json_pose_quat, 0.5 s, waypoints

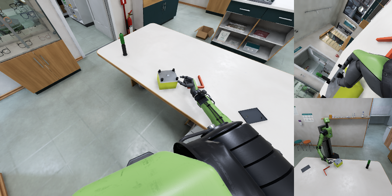R 530 -461 865, 77 64 1, 64 -77 0, 20, tips 15 23 124, 15 71 126, 6 44 74, -10 40 66. Base. Head -22 56. Camera 116 -27 1435, 52 -21 -83, -38 -93 0
{"arm": {"position": [0.530, -0.461, 0.865], "rotation": [0.243, -0.663, -0.240, -0.666], "gripper": 0.020, "thumb": [0.015, 0.023, 0.124], "index": [0.015, 0.071, 0.126], "middle": [0.006, 0.044, 0.074], "ring": [-0.010, 0.040, 0.066]}, "base": [0.000, 0.000, 0.000], "head": [-0.385, 0.977]}

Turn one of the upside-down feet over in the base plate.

{"arm": {"position": [0.548, -0.450, 0.861], "rotation": [0.228, -0.669, -0.229, -0.669], "index": [0.014, 0.071, 0.125]}, "head": [-0.385, 0.975]}
